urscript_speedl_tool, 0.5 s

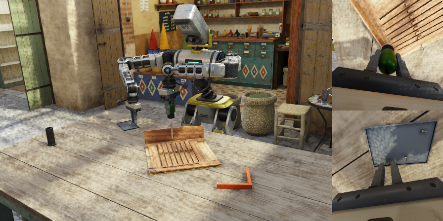R -230 644 1839, 0 100 0, -56 0 83, 16. L -8 488 1520, -1 100 -1, -60 -1 -80, 36. Base. Camera 677, -2 30 95, 100 6 0

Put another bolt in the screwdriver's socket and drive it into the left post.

speedl(in_tool([-0.013, -0.003, -0.001, 0.00, 0.00, 0.39]), a=5) # right
rq_move(218) # right
speedl(in_tool([0.000, 0.000, 0.000, 0.00, 0.00, 0.00]), a=5) # left
rq_move(196) # left
set_base([0.000, 0.000, 0.000])
